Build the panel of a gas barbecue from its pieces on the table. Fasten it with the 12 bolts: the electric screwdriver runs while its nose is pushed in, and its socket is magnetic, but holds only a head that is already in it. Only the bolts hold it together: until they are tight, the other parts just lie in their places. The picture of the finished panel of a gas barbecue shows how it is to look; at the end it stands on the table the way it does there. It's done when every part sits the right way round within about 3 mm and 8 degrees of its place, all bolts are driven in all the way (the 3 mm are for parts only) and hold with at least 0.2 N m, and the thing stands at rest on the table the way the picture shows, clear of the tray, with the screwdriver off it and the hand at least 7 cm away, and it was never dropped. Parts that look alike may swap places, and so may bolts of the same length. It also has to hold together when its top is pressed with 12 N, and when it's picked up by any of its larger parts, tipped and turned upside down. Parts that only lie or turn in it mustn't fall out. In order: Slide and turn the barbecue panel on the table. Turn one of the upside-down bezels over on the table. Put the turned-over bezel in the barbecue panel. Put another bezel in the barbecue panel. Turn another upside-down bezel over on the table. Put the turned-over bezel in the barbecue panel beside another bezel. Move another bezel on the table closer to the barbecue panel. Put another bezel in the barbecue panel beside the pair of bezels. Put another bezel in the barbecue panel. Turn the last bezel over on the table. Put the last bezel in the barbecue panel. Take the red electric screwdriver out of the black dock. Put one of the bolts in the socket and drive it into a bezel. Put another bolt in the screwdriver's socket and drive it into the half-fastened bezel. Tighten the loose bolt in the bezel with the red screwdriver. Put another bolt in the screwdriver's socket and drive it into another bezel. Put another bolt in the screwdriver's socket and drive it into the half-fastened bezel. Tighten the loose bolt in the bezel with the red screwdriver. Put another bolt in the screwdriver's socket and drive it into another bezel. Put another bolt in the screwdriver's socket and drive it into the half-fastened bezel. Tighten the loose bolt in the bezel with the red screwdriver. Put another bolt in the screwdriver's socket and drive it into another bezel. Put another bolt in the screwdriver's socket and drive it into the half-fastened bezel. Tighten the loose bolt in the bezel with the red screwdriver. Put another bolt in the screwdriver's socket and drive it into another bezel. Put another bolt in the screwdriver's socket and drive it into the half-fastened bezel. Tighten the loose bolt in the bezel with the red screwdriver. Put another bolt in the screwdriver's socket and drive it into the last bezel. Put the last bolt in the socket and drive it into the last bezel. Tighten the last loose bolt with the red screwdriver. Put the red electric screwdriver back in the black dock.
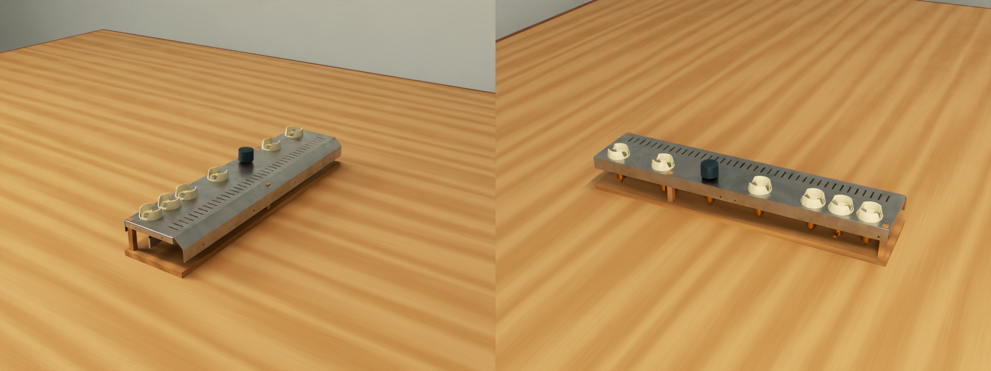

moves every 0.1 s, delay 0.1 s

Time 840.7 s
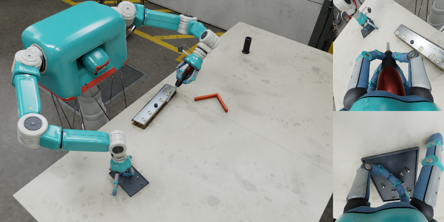C544 R459773434501600500597499476000t500494607i592500612m500505607r407500611e391696426 L520717521442566453428485568022t500518620i518500620m500483619r482500620e529700612

R498507506 L500499492i474505482m501523485r526505483
R498505505i495500504 Li474505482m501523485r526505483
R498503504i495500504 Li474505482m501523485r526505483
R498501504i495500504 L500498500i474505482m501523485r526505483
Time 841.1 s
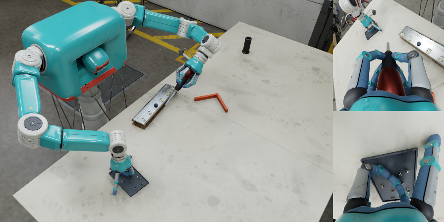C544 R459773434500600501597500476000t500494608i591500613m500506608r407500611e391696426 L520717516440564451428485568022t500518620i518500620m500483619r482500620e529701608

R498498503i494500504r506500504 Li474505482m501523485r526505483
R498496502 Li474505482m501523485r526505483
R499493502m500490492r505500504 L499497501500500501500i474505482m501523485r526505483
R500489501t500506495i495500503r506500504 Li474505482m501523485r526505483
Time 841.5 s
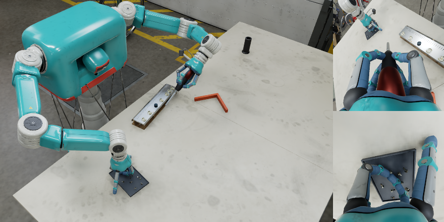C544 R459772435500600501597500476000t500494609i587500616m500505609r411500614e390695426 L520717516441564451428485568022t500518620i518500620m500483619r482500620e529701608

R500486500499500500500i495500503r506500504 Li474505482m501523485r526505483
R500486500 Li474505482m501523485r526505483
R499490501i496500502r504500502 Li474505482m501523485r526505483
R499495501r503500502 Li474505482m501523485r526505483
